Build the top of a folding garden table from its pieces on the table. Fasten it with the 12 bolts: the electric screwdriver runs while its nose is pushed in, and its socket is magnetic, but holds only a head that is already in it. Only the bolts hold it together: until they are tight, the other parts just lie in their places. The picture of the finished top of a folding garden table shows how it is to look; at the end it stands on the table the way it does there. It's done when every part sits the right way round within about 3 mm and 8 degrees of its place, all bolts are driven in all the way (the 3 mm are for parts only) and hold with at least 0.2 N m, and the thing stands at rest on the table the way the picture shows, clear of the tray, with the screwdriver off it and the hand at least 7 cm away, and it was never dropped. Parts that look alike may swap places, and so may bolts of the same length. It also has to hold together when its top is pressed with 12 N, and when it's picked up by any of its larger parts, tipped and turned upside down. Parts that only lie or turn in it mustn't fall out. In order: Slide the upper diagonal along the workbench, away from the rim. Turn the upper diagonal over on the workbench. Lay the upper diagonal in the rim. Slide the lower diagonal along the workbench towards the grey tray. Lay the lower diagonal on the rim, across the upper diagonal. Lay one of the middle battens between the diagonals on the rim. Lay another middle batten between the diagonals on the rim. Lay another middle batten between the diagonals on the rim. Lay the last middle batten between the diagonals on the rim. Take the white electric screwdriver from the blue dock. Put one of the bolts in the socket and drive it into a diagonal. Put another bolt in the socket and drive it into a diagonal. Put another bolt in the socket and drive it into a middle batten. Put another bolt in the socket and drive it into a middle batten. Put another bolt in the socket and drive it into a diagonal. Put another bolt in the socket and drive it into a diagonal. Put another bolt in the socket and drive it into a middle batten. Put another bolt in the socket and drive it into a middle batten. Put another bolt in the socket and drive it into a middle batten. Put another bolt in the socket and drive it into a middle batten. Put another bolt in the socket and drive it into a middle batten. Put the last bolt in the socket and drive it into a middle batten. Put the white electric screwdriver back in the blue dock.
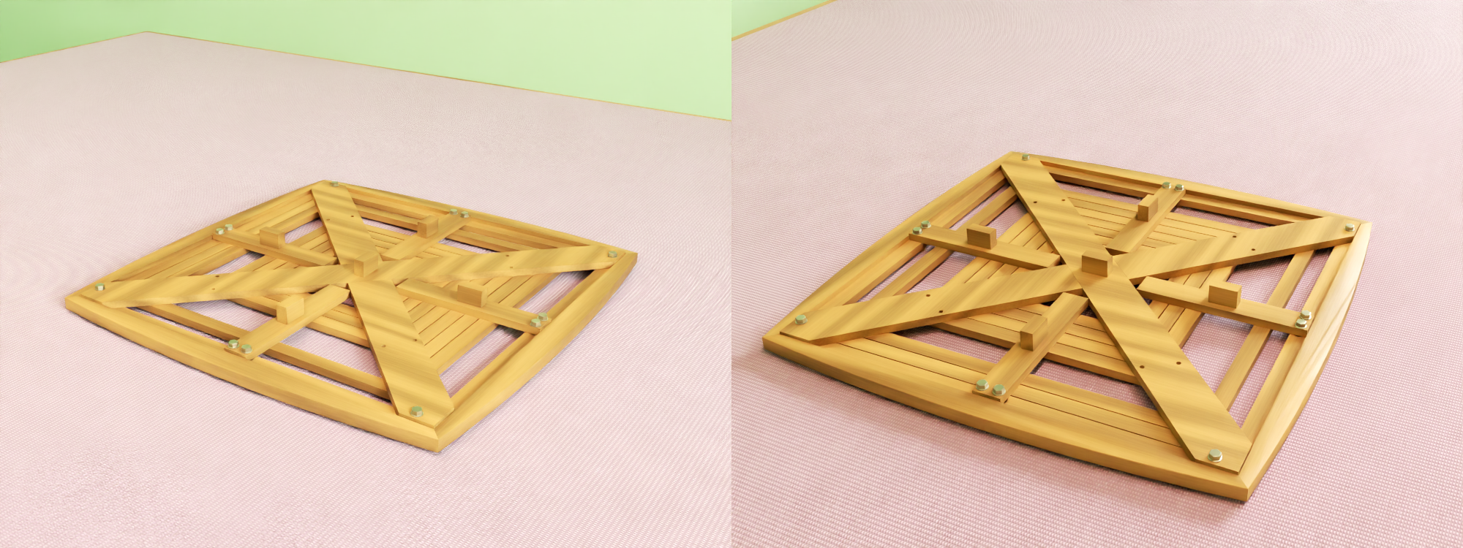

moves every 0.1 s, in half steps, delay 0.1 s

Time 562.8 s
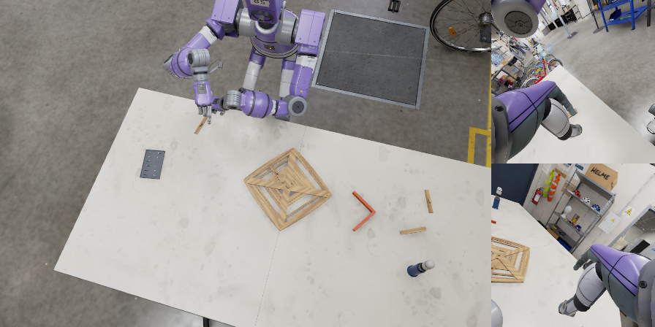C566 R451834452501597474506474404049t515503624i515590625m506544574r490540566e409847523 L452900494500600500589500454011t515472624i515435625m506456574r490460566e541875485

B528466502
B527468501
B523473501
B517479501
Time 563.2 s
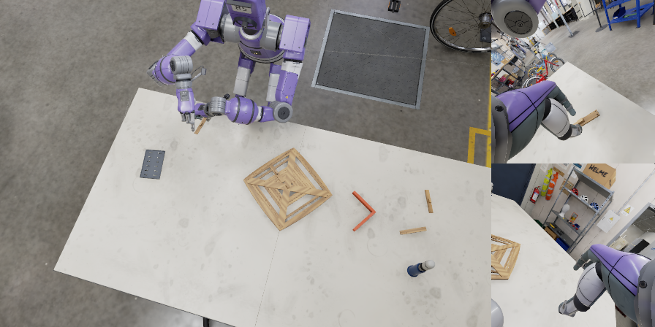C566 R432834444502597474507474404049t515503624i515590625m506544574r490540566e389847513 L434900486500600500589500455011t515472624i515435625m506456574r490460566e522875477

B511486501
B505494500
hold
hold
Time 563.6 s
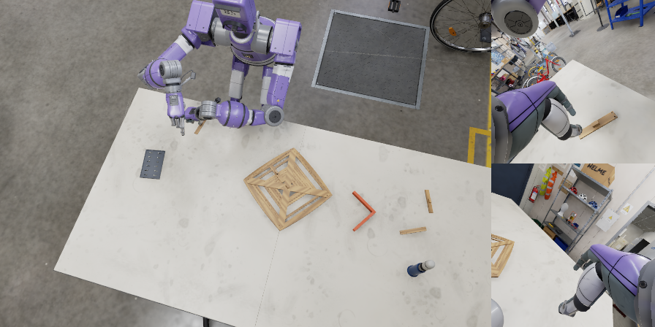C566 R426834441502597474507474404049t515503624i515590625m506544574r490540566e385847511 L428900483500600500589500455011t515472624i515435625m506456574r490460566e518875475

hold
R498500499
hold
hold
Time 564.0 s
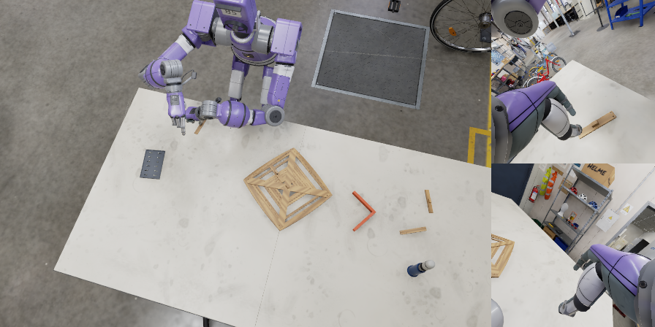C566 R427834441502597474507474404049t515503624i515590625m506544574r490540566e385847512 L428900483500600500589500455011t515472624i515435625m506456574r490460566e518875475

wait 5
L500502500
L498512499
L498522499
L497526496
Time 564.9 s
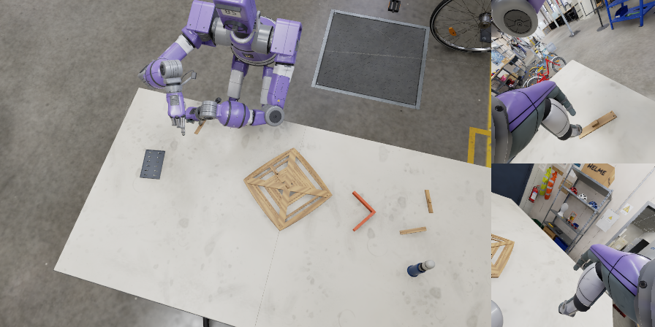C566 R427834441502597474507474404049t515503624i515590625m506544574r490540566e385847511 L428902483500600500589500455011t515472624i515435625m506456574r490460566e518876475

L497526496
L499518497
hold
hold
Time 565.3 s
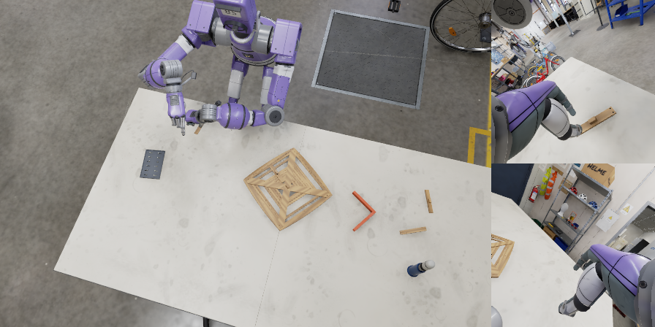C566 R427834441502597474507474404049t515503624i515590625m506544574r490540566e385847511 L428906483500600500589500455011t515472624i515435625m506456574r490460566e518878476

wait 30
L501502503
L509510513
L516518523
L518524526
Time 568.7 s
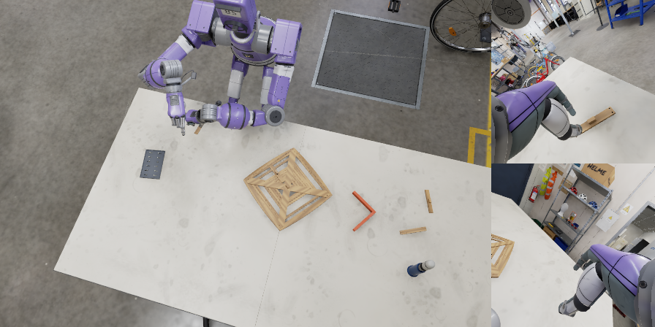C566 R427834441502597474507474404049t515503624i515590625m506544574r490540566e385847511 L428907484500600500589500455011t515472624i515435625m506456574r490460566e519878477

L515526525500502500500
L510528516
L505524504
L502514501
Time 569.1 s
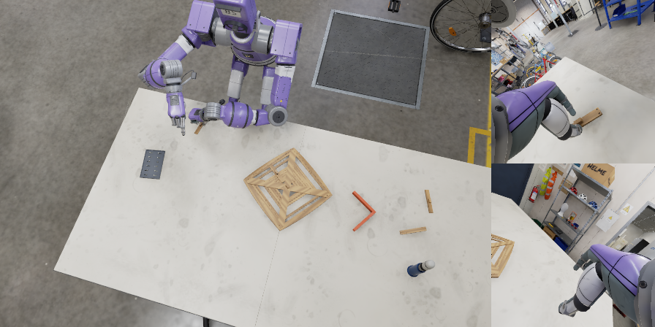C566 R427834441502597474507474404049t515503624i515590625m506544574r490540566e385847511 L431912488500600499589500454011t515472624i515435625m506456574r490460566e523882479

L500506500
hold
Lt500497500i500503500
Lt500495500i500505500
